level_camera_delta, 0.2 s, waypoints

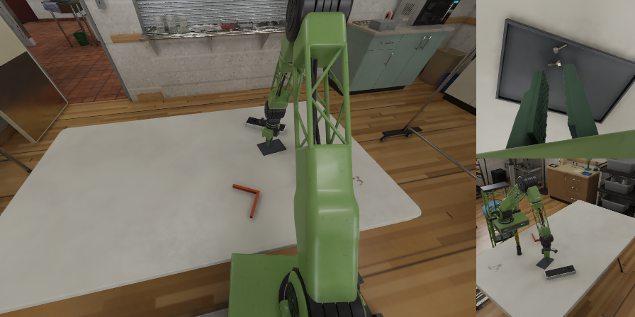R 179 732 771, 0 100 1, 60 0 80, 18. Base. Head 2 48. Camera 747, 0 74 67, 100 0 0

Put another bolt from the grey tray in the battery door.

R501507500500500500500 B500500500
